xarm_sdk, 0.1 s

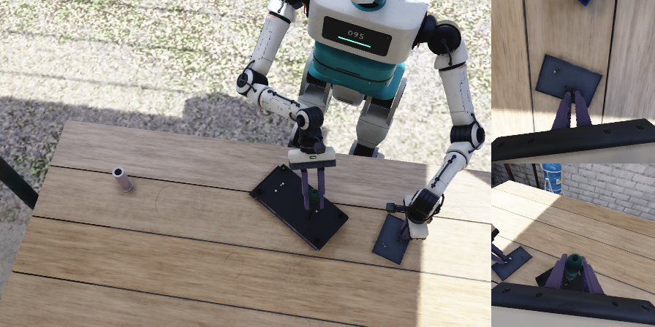R 608 60 228, 63 34 -70, 47 -88 0, 31. L 506 350 31, 0 1 -100, -91 -42 0, 10. Base. Camera 1207 166 1661, -40 -22 -89, -41 91 -4
right.set_servo_cartesian([607.8, 60.2, 227.6, -179.6, -45.8, 28.0])
right.set_gripper_position(203)
left.set_servo_cartesian([506.1, 350.2, 30.9, -179.9, 0.5, -65.2])
left.set_gripper_position(66)
base.move(0.0, 0.0, 0.0)

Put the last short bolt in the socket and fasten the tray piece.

right.set_servo_cartesian([606.6, 59.3, 226.1, -179.6, -45.8, 28.0])
right.set_gripper_position(137)
left.set_servo_cartesian([506.0, 350.2, 31.1, -179.8, 0.5, -65.2])
left.set_gripper_position(67)
